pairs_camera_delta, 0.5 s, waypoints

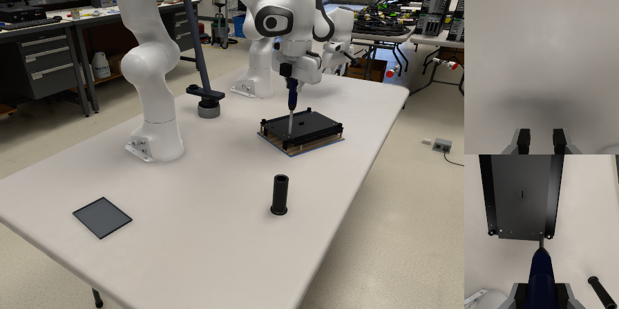R 203 -224 1103, 1 86 51, 55 42 -72, 29. L 504 -403 1618, 1 86 51, -79 32 -52, 24. Camera 1375, -1 -86 -51

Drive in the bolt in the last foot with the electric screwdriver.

R: position x=+6 y=+10 z=-17 rotation rx=+0.0 ry=+0.0 rz=+0.1 grip=-29 | L: position x=+0 y=+0 z=+0
